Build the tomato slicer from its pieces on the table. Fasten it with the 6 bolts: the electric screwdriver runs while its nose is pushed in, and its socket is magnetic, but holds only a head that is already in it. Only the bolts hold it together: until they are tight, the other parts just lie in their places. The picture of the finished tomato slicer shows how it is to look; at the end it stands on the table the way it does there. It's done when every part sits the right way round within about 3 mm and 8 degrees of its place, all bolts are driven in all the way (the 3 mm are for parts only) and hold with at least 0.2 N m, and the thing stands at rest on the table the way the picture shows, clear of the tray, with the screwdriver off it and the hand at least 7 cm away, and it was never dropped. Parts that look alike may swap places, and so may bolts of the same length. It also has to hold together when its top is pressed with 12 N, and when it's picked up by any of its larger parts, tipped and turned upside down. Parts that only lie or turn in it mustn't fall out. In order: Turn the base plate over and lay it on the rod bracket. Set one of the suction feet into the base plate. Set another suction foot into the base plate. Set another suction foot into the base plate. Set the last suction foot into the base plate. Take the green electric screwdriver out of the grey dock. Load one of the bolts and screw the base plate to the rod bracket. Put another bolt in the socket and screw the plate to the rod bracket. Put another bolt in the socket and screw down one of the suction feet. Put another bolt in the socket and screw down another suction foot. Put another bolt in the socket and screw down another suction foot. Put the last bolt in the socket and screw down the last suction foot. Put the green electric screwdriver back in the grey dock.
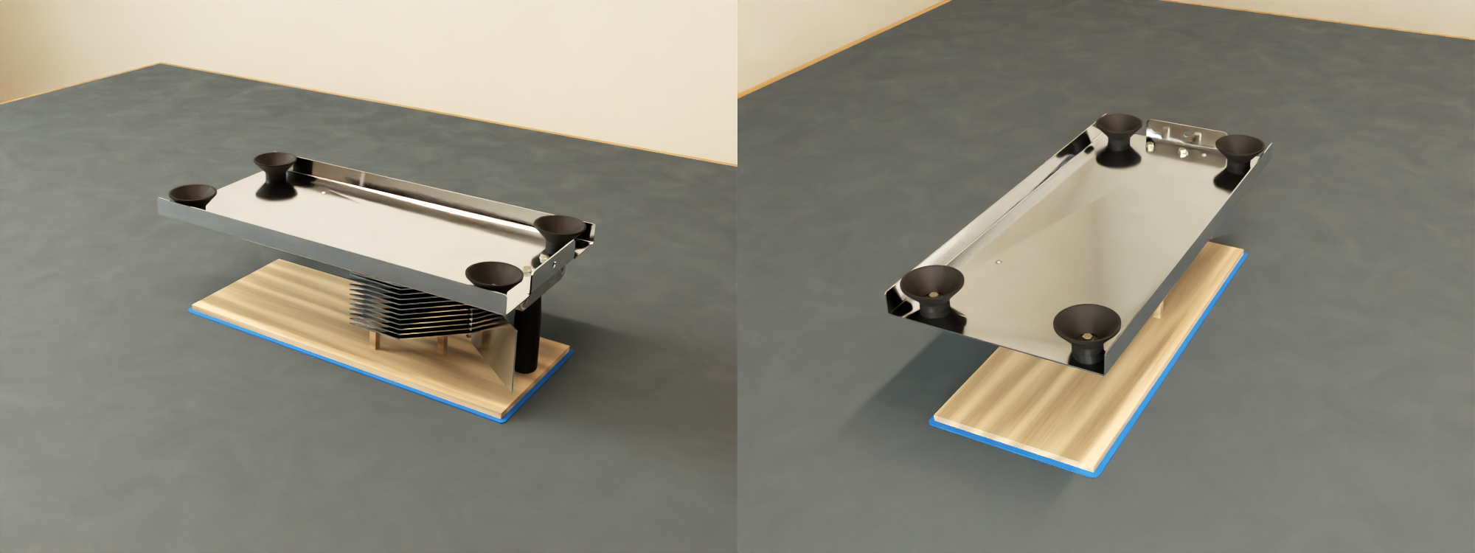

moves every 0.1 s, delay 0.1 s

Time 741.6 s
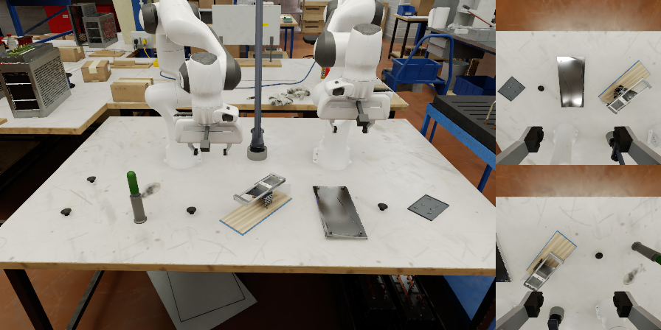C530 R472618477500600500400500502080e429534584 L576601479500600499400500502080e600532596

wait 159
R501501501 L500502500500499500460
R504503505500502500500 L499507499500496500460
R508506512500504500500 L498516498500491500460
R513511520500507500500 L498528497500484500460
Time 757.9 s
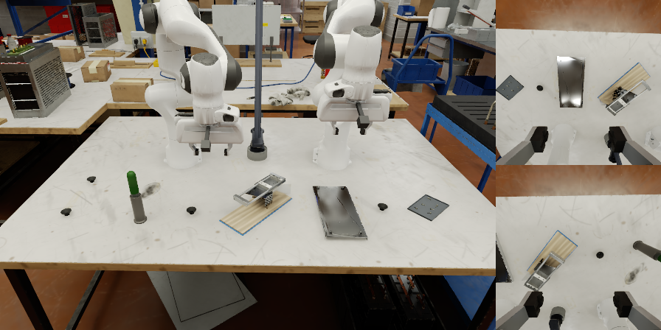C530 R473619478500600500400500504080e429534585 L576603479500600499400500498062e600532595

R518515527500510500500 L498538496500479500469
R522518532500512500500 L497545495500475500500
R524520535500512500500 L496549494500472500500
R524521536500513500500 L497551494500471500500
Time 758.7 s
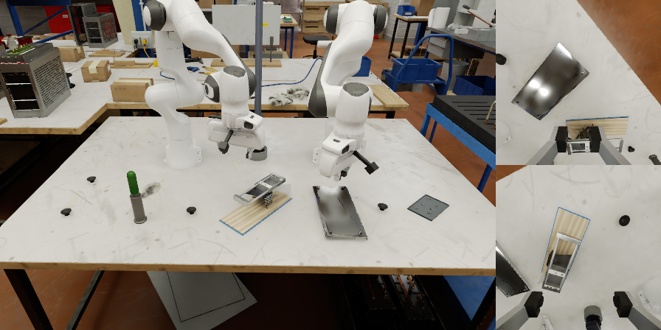C530 R491635506500600500408500539080e430532594 L574641474500600500431500428024e597534579

R524523538501513500500 L497551495499471500500
R524522537501513500500 L497550495500471500500
R524521535500512500500 L497550496500472500500
R523519533500511499500 L498546496499475500500
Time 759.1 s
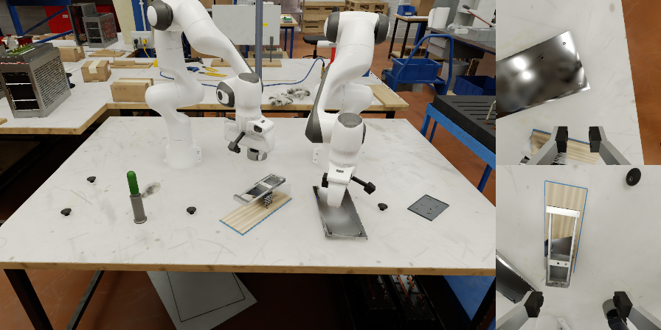C530 R502645522499600500418499558080e432532596 L572663472500600500468500405024e595540564

R519516528500509499500 L499539497499479500500
R513511520500506500500 L500528497499485500500
R508506512500504500500 L499517498499491500500
R504502505 L500507498499496500500
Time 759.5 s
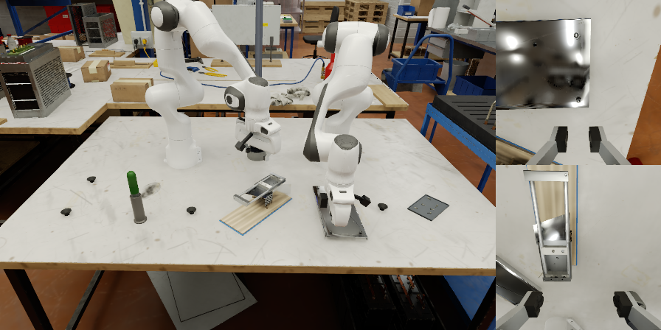C530 R509651533499600500426500567080e435533596 L572678471500600500496500400024e592546553

R501501501
L500500500
hold
hold
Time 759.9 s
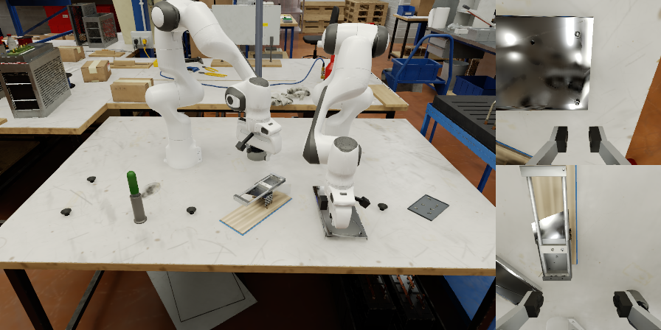C530 R510651533500600500427500568080e435533596 L572679471500600499498499400024e592547552

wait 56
L500501500500500500496
L500505499
L501511499
L501518500
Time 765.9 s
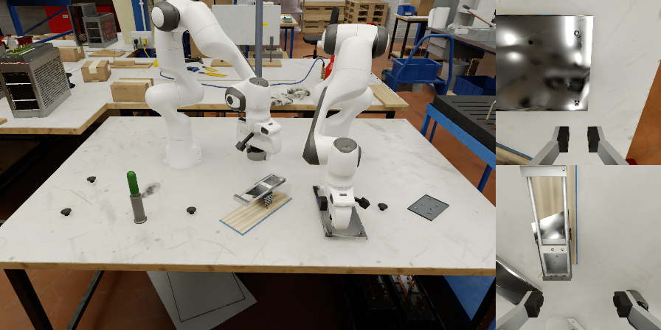C530 R510651533500600500427500568080e435533596 L572680470500600499498499400020e592548551

L500523501
L500521501500501500500
L500515501
L500507500
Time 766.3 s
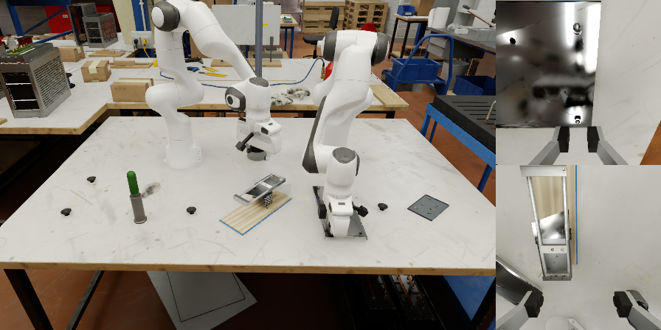C530 R510651533500600500427500568080e435533596 L572689471500600500497500400020e591552546

hold
hold
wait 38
L500502500
L500503501
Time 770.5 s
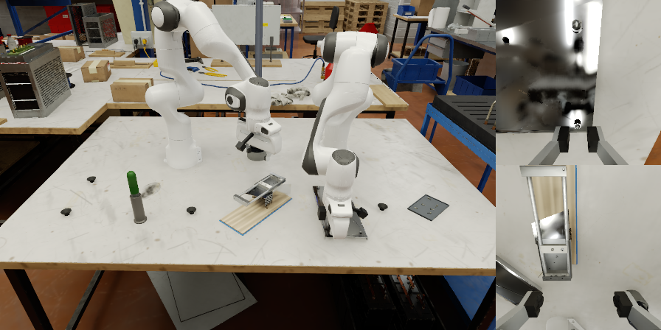C530 R510651533500600500427500568080e435533596 L572690471500600499497499400020e590553545

L500504501
L500503500
L500503500
L500502500
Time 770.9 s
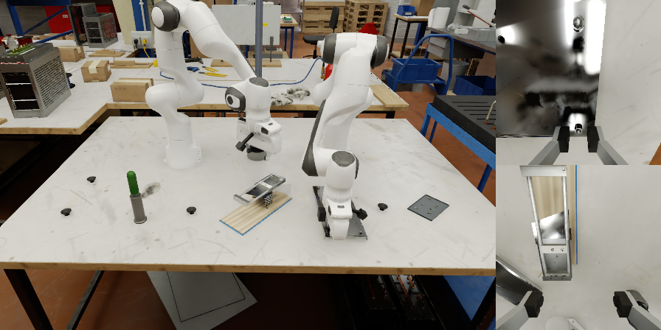C530 R510651533500600500427500568080e435533596 L572691471500600499497499400020e590554544

L500502500
L500502500
hold
L500501500
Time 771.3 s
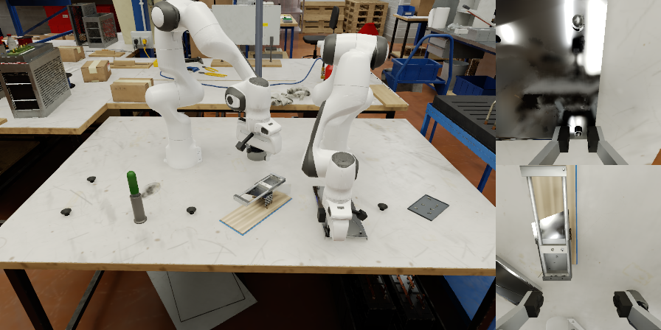C530 R510651533500600500427500568080e435533596 L572692471500600499497499400020e590554544

L500501500
hold
L500501500
hold
L500501501
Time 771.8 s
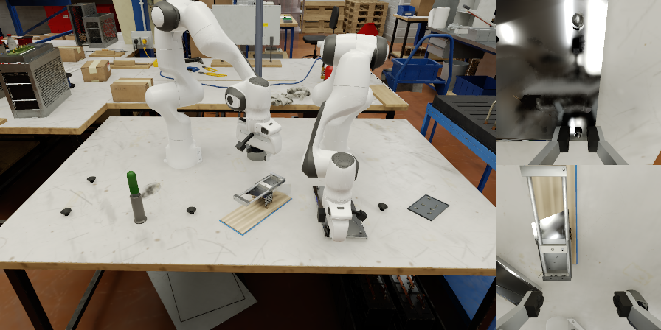C530 R510651533500600500427500568080e435533596 L572693471500600499497499400020e590555543

L500501500
L500502500
L499502500
hold
L500502500
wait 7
L500500500
hold
hold
L500500500500500500480
hold
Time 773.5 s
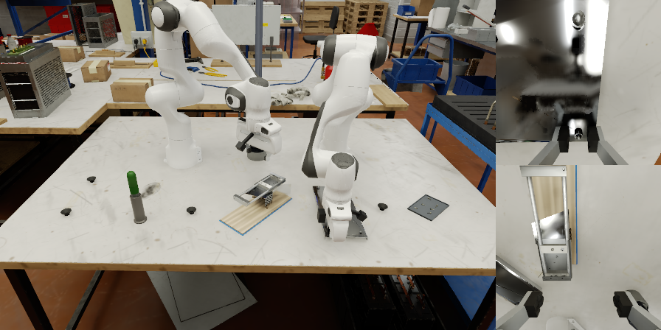C530 R510651533500600500427500568080e435533596 L572693471500600499497499400020e590555543

hold
hold
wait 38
L500499500500500501500
L500498500500500502500
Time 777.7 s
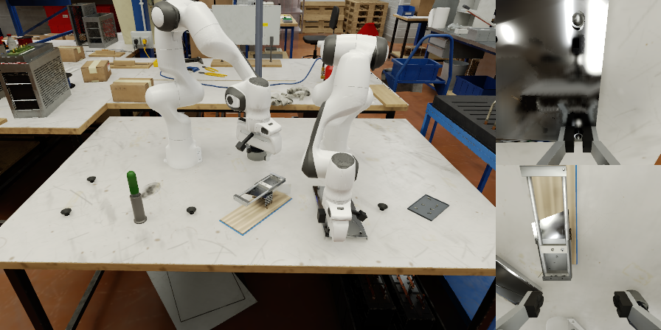C530 R510651533500600500427500568080e435533596 L572693471500600500497500400009e590555543

L501496500500500504500
L501493500500500506500
L502491501500499508500
L503488500500500511500
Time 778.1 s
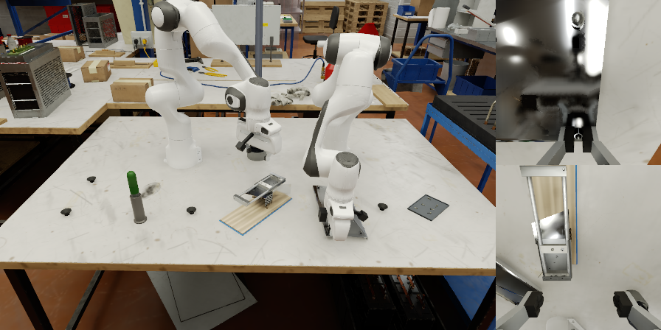C530 R510651533500600500427500568080e435533596 L572692471495600500497499400009e593554543

L505485500501500513500
L506483499501500514500
L506484499501500514500
L506485499501500514500
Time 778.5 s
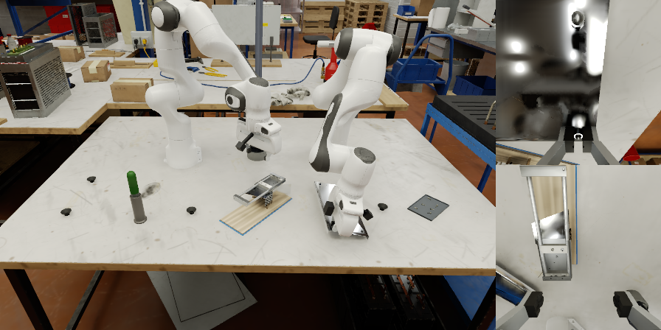C530 R510651533500600500427500568080e435533596 L574686471478598500497499400009e603551546

L505487499501500512500
L504489499500500510500
L503492499500500507500
L503495499501499505500
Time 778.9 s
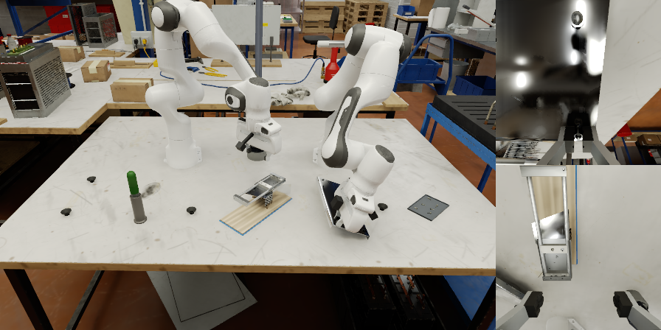C530 R510651533500600500427500568080e435533596 L576681471462592500497499400009e611550548

L502497499
L501498499500500501500
hold
L500499500
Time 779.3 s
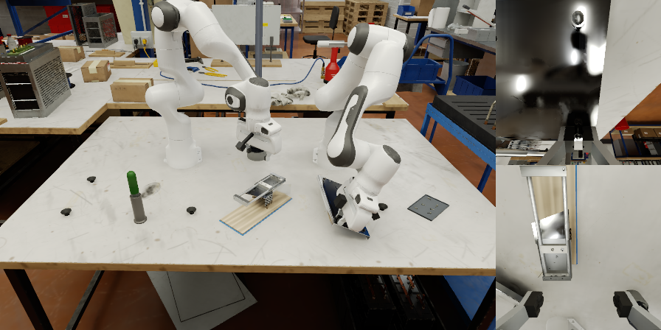C530 R510651533500600500427500568080e435533596 L577680471458591501497499400009e613550549

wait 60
L501499500500500501500
L502497500500500503500
L504496500501500505500
L505494500501500507500
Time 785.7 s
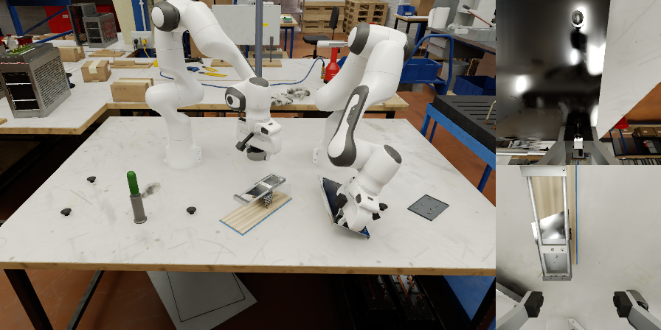C530 R510651533500600500427500568080e435533596 L577679471456590500498499400009e614550549

L507492500501500510500
R501500500500500500460 L510489500500500512500e521502505
R502500500500499498460 L511488499501500514500
R505501501500497495460 L511488499501500515500
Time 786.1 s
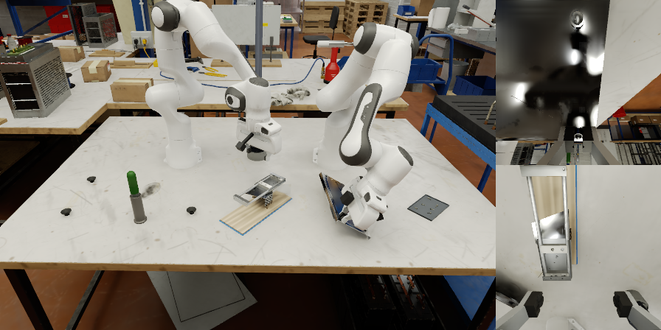C530 R510651533500600500427500568080e435533596 L580676471445583501498499400009e620550550

R509502501500494490500 L512489499501500516500
R513502502499493487464 L514489499500500516500
R515502501499492485500 L514490500500500516500
R519502500498491483500 L514490500500500515500
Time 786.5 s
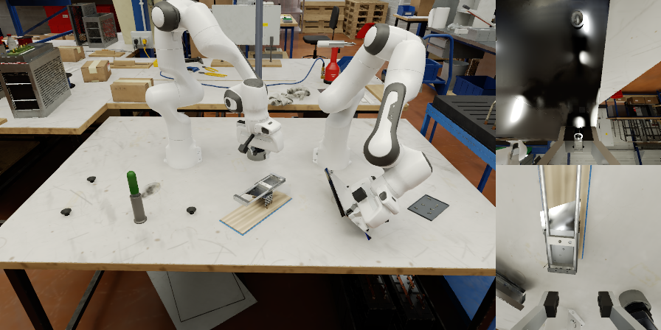C530 R513652534513599500422510562040e435533596 L585672471428570501498499400009e629552552

R522502498497491483500 L515492500501500515500
R523502497496492484500 L515493500501500516500
R525503495496492484500 L516493500501500516500
R528503494496492483500 L515494500501500515500
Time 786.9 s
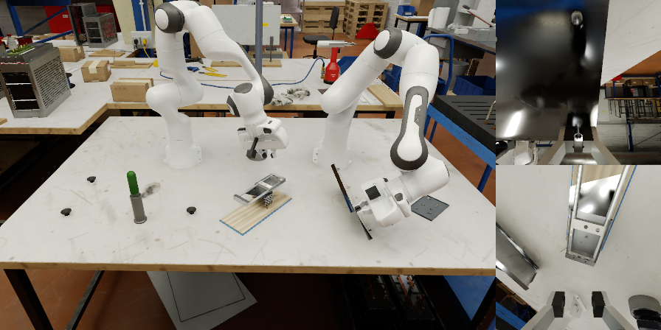C530 R522652533537593499420532551030e439534592 L591668470415552502498499400009e637556553

R531503493495492484500 L516495500501500515500
R535503490494493484500 L516496500500500516500
R538503487494493484500 L517497500500500516500
R540502485494493484500 L516498500501501515500
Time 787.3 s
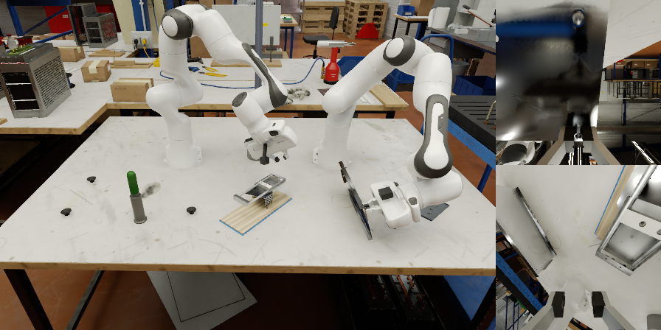C530 R534653530556583498424552539030e446538584 L597666470406535502498500400009e647563553

R543501484494494484500 L516499500501500515500
R544501483494494485500 L516500500500500515500
R544501482494495486500 L515501499500500514500
R545500482494495486500 L513501499501500513500e518528500
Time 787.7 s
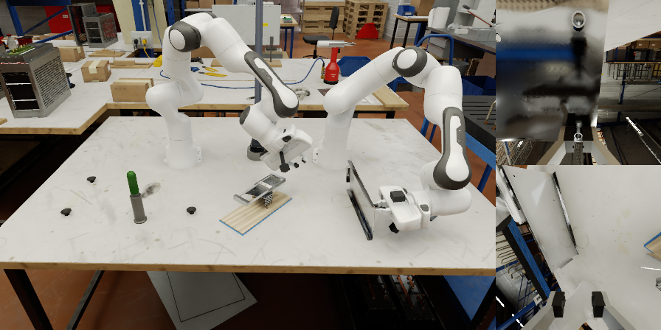C530 R554654523575566497437574525030e454545572 L604665470401511502498500400009e655573552

R544500481494496486500 L511501499501500511500
R542500480494497487500 L509501499500499509500
R541501480494497487500 L505500500500500506500
R542501482494497487500 L503500500500500503500
